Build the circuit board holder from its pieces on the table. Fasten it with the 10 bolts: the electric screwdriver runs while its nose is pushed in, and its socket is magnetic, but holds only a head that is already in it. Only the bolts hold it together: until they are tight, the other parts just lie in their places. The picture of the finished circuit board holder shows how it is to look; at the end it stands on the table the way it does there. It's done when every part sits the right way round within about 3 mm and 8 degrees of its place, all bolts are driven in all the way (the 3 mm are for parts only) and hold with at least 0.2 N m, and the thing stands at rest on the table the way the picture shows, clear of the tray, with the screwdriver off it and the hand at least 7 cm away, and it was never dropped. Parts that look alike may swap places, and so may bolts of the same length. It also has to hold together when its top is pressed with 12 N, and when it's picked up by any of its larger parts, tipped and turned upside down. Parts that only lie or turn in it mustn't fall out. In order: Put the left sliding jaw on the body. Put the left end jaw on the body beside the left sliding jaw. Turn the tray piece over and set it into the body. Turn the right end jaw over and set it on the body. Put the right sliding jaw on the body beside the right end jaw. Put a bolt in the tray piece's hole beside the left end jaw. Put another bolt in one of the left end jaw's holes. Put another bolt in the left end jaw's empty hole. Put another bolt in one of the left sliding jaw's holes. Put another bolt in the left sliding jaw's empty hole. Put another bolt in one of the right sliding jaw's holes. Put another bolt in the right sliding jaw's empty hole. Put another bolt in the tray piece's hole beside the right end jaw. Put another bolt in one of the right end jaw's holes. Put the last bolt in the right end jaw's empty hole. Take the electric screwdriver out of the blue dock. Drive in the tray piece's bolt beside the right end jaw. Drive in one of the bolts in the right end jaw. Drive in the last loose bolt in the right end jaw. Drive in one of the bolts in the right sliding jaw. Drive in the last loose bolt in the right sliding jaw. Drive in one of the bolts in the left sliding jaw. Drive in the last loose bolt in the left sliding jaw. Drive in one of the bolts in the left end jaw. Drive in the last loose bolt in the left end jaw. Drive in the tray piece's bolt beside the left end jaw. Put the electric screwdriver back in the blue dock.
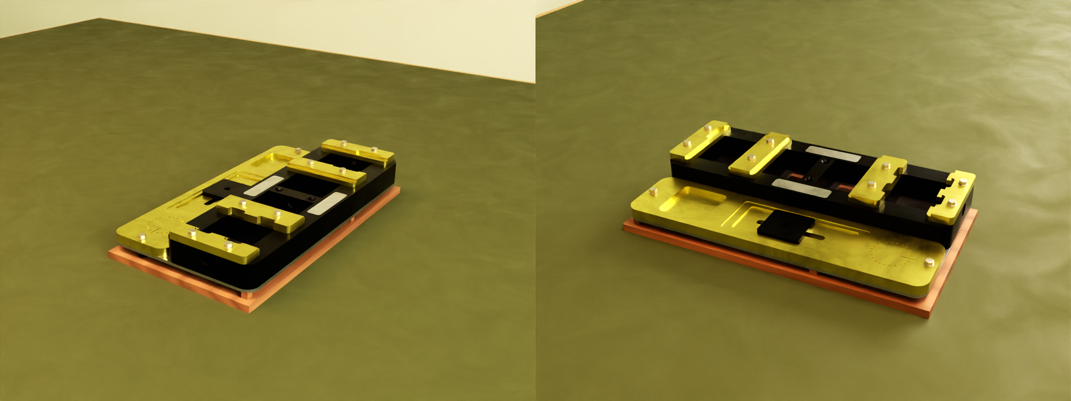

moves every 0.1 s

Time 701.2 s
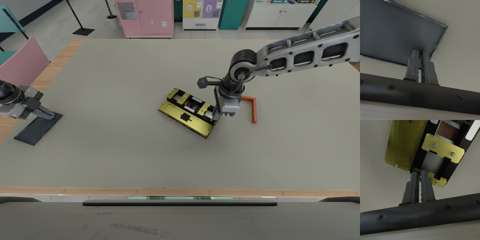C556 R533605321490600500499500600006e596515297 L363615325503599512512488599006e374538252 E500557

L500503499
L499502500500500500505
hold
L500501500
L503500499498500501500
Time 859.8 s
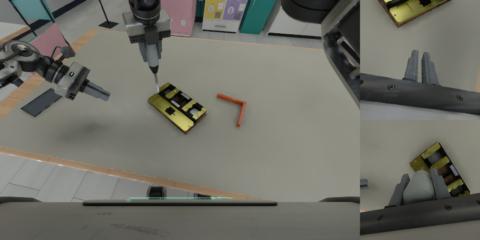C556 R478565352490597522593501537037e547507306 L434590331571571501502499400008e378545260 E500557

R554499487498511499500e551486497
R554499485498510499500
R552498485498510500500
R552499487498510500500
R552499487498511499500e544493485
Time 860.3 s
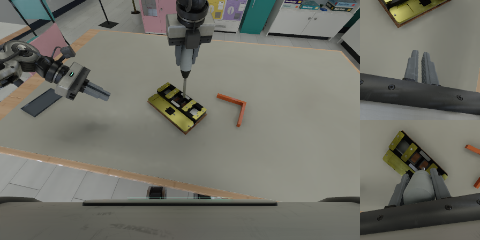C556 R506564345494598520598502518037e574502303 L434590331571571501502499400008e378545260 E500557

R552499485498511499500
R552499485498510500500
R553500486499510500500e541499477
R554499486499511499500
R554497486499511499500
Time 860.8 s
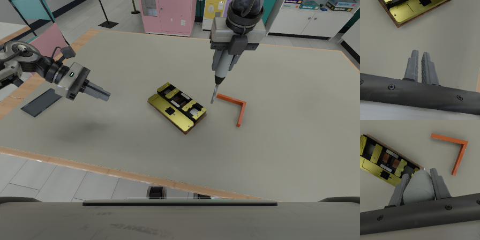C556 R534564338499598519600502498037e597501292 L434590331571571501502499400008e378545260 E500557

R553498487499510499500
R552499487499510499500
R551499485499510499500e531507468
R551498484499511499500
R551497484499511499500
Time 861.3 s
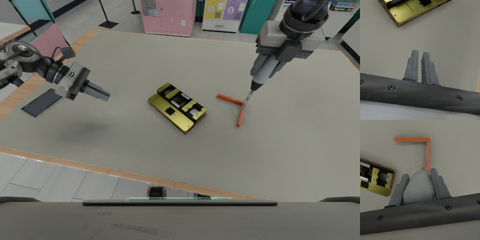C556 R562564331503598518598501479037e616506275 L434590331571571501502499400008e378545260 E500557

R552495485499510499500
R552494485500510499500
R552493485500511499500
R552494486500511499500
R553494488500510499500
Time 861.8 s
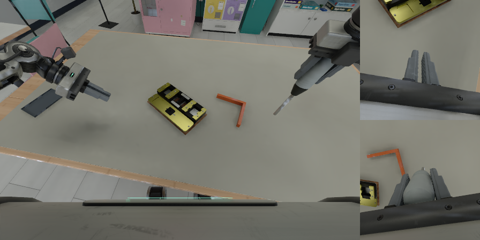C556 R590562324507598516592500460037e627516256 L434590331571571501502499400008e378546260 E500557

R553494487500510499500
R552492486500511499500
R552490486500511499500
R552490487500510499500
R551489487500510499500
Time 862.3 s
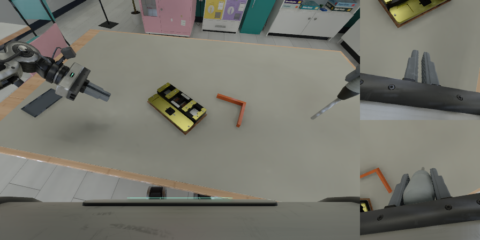C556 R619558317511598515582499443037e631525242 L434590331571571501502499400008e378545260 E500557

R551488487501511498500
R551489488501511498500
R551490488501510499500
R552491487501510499500
R553491486501511498500e500504500
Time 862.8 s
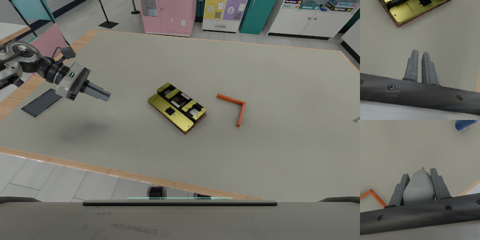C556 R646554310515598514570499429037e631529237 L434590331571571501502499400008e378545260 E500557

R553492487501511498500
R552491488501510498500
R551490487501510498500
R550491487501510498500
R545493490501509498500
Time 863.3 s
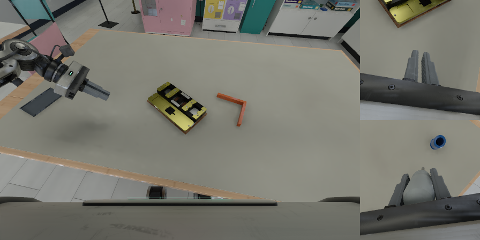C556 R674549303519597512555499416037e631526240 L434589331571571501502499400008e378545260 E500557

R538494492501508498500e499484512
R534495492501507498500
R532497492501506498500
R528499494501505499500
R522498497501504499500e496484516
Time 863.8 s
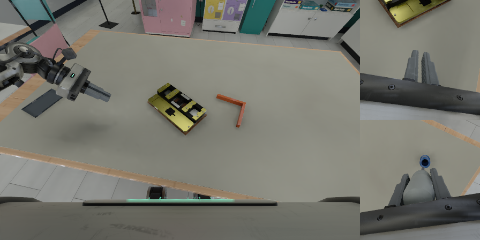C556 R692550298522597511543500410037e630521247 L434591331571571501502499400008e378546260 E500557

R512498500
R504496501
hold
hold
hold
hold
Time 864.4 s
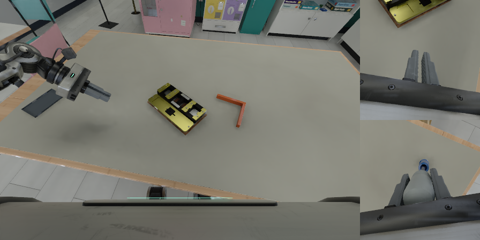C556 R696550298523597511542500409037e629518249 L434591331571571501502499400008e378546260 E500557

hold
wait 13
R500501500
R499506499
R499511499
R499514499
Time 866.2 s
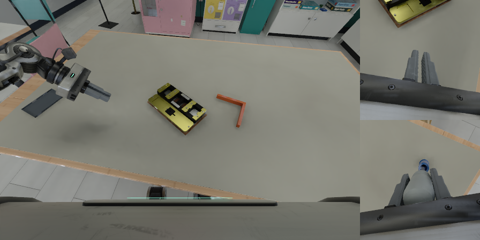C556 R696553298523597511542500409037e629520248 L434591331571571501502499400008e378546260 E500557

R499514499
R499514499
R499515500
R499517501
R499519500
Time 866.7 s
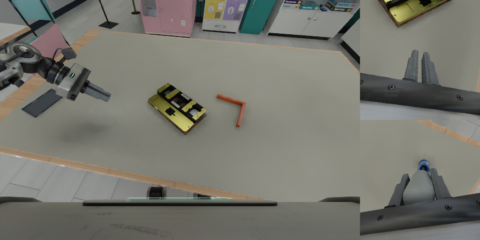C556 R695562298523597511542500409037e630524245 L434591331571571501502499400008e378546260 E500557

R499521500
R500523499
R499523500
R499521499
R500518499
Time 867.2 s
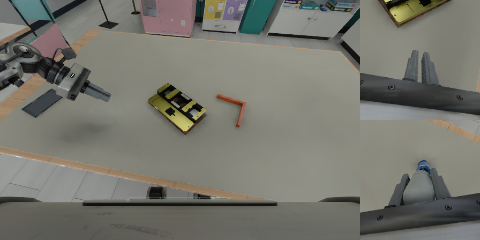C556 R695574298523597511542500409037e631527242 L434591331571571501502499400008e378546260 E500557

R500514500
R499510500
R499507500
R500506500
R500505500
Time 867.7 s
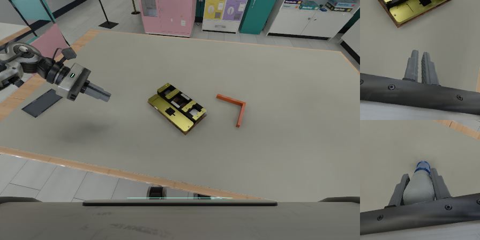C556 R695581298523597511542500409037e631528241 L434591331571571501502499400008e378546260 E500557

hold
hold
hold
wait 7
R499502501500500501533
hold
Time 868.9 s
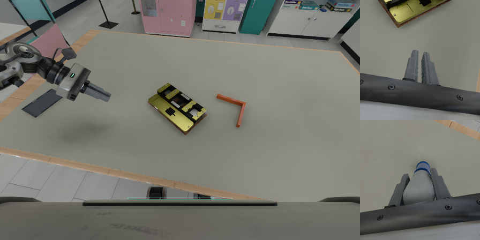C556 R695581298523597511542500409052e631528242 L434591331571571501502499400008e378546260 E500557

hold
hold
R498500498 L500500500500500500540
R490500496 L500500500500500500540
R480500492 L500500500500500500540
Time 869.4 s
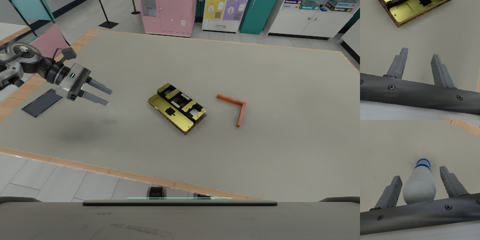C556 R692581297523597511542500409070e631529239 L434591331571571501502499400053e378546260 E500557

R470500487 L500500500500500500526
R464499484
R462499483
R463499484e492517469
R471499487
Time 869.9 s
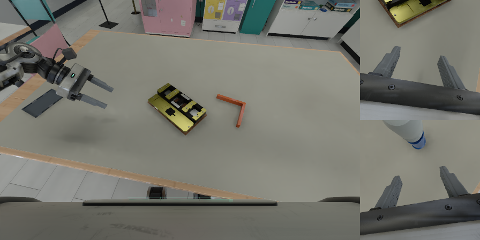C556 R674581289524597511542500409070e629538220 L434591331571571501502499400070e378546261 E500557

R480500492
R490501496
hold
hold
R500500500500500500500
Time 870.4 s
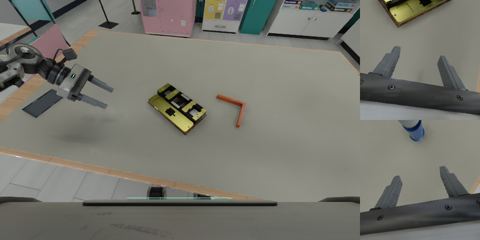C556 R670581287523597511542500409070e628540216 L434592331571571501502499400070e378546260 E500557

hold
hold
hold
hold
hold
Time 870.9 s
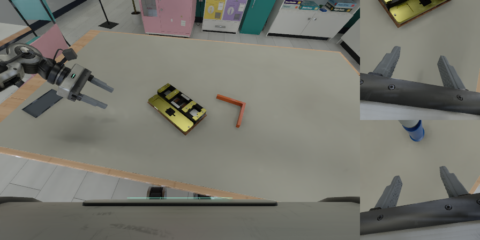C556 R670581287523597511542500409070e628540216 L434592331571571501502499400070e378546260 E500557

done
